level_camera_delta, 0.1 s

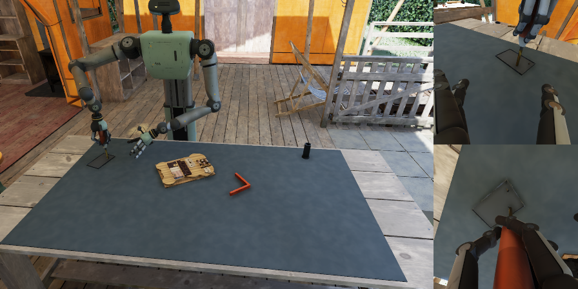R -702 861 1455, 0 100 -9, 84 5 54, 25, tips 0 -14 143, 23 -8 143, 0 29 148, -23 -2 145. L -539 904 1469, -85 42 -31, -34 0 94, 126, tips 0 76 145, 23 -102 130, 0 -74 147, -23 -102 129. Base. Camera 987, 0 52 86, 100 0 0

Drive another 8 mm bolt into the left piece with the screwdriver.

R498499483500464500485t500527484i500497499m500472490r500497498 L500500500t500500500i500499498 B500500500
